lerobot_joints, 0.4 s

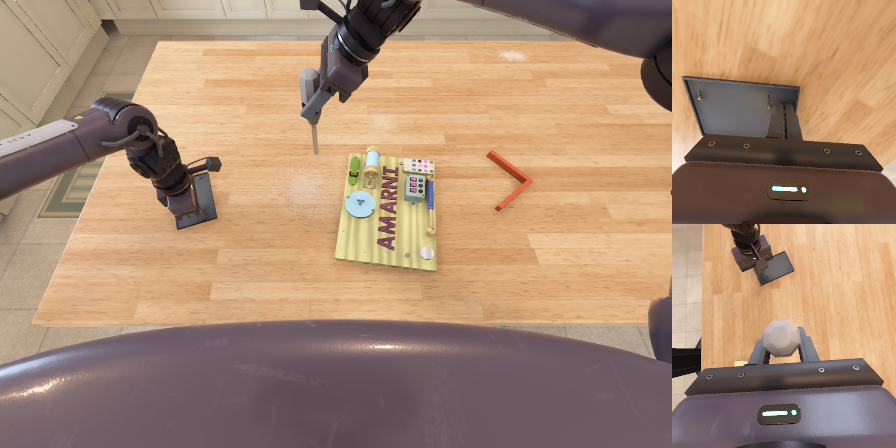R joints 100 23 -98 78 -55 28 66, 567 49 270, 0 58 -81, 100 0 0, 34. L joints 71 55 -93 85 -70 -10 -132, 483 332 15, 0 1 -100, -94 -34 0, 2. Torso joints 720. Base. Head 0 62. Camera 121 1 651, 47 0 -89, 0 -100 0
{"right_j1.pos": 100.5, "right_j2.pos": 22.6, "right_j3.pos": -97.7, "right_j4.pos": 78.5, "right_j5.pos": -55.5, "right_j6.pos": 27.6, "right_j7.pos": 66.3, "right_grip.pos": 31, "left_j1.pos": 70.8, "left_j2.pos": 55.5, "left_j3.pos": -92.8, "left_j4.pos": 84.7, "left_j5.pos": -70.3, "left_j6.pos": -9.5, "left_j7.pos": -132.1, "left_grip.pos": 2, "t1.pos": 719.8, "forward.pos": 0.0, "left.pos": 0.0, "turn_left.pos": 0.0, "pan.pos": -0.1, "tilt.pos": 62.0}

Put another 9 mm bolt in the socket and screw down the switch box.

{"right_j1.pos": 100.5, "right_j2.pos": 22.7, "right_j3.pos": -97.6, "right_j4.pos": 78.6, "right_j5.pos": -55.5, "right_j6.pos": 27.6, "right_j7.pos": 66.4, "right_grip.pos": 0, "left_j1.pos": 71.1, "left_j2.pos": 55.9, "left_j3.pos": -92.5, "left_j4.pos": 85.6, "left_j5.pos": -70.8, "left_j6.pos": -9.4, "left_j7.pos": -131.7, "left_grip.pos": 0, "t1.pos": 719.8, "forward.pos": 0.0, "left.pos": -0.1, "turn_left.pos": 0.0, "pan.pos": 0.0, "tilt.pos": 61.9}
